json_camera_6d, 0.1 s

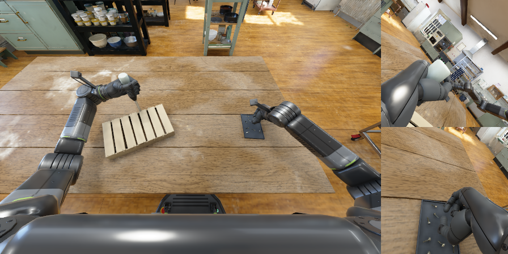R 326 -41 661, -16 45 88, 46 -75 47, 2, tips 17 34 106, 18 60 108, 6 44 74, -10 40 66, -21 39 60. L -206 -148 501, 86 40 -31, -49 80 -34, 0, tips 36 -63 103, 20 -35 71, 5 -34 71, -9 -29 67, -21 -28 66. Base. Head 0 53. Camera 1323, 0 -53 -85
{"right": {"position": [0.326, -0.041, 0.661], "rotation": [-0.876, -0.474, 0.089, 0.456, -0.754, 0.472], "gripper": 0.002, "thumb": [0.017, 0.034, 0.106], "index": [0.018, 0.060, 0.108], "middle": [0.006, 0.044, 0.074], "ring": [-0.010, 0.040, 0.066], "little": [-0.021, 0.039, 0.060]}, "left": {"position": [-0.206, -0.148, 0.501], "rotation": [-0.113, -0.441, -0.890, -0.493, 0.803, -0.336], "gripper": 0.000, "thumb": [0.036, -0.063, 0.103], "index": [0.020, -0.035, 0.071], "middle": [0.005, -0.034, 0.071], "ring": [-0.009, -0.029, 0.067], "little": [-0.021, -0.028, 0.066]}, "base": [0.000, 0.000, 0.000], "head": [0.001, 0.931]}

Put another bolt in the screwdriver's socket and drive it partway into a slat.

{"right": {"position": [0.326, -0.041, 0.661], "rotation": [-0.876, -0.473, 0.090, 0.456, -0.754, 0.472], "gripper": 0.002, "thumb": [0.017, 0.034, 0.106], "index": [0.018, 0.059, 0.108], "middle": [0.006, 0.044, 0.073], "ring": [-0.010, 0.040, 0.066], "little": [-0.021, 0.039, 0.060]}, "left": {"position": [-0.200, -0.139, 0.501], "rotation": [-0.078, -0.397, -0.915, -0.498, 0.810, -0.309], "gripper": 0.000, "thumb": [0.034, -0.065, 0.102], "index": [0.022, -0.045, 0.055], "middle": [0.005, -0.045, 0.055], "ring": [-0.010, -0.043, 0.054], "little": [-0.022, -0.041, 0.047]}, "base": [0.000, 0.000, 0.000], "head": [0.001, 0.931]}
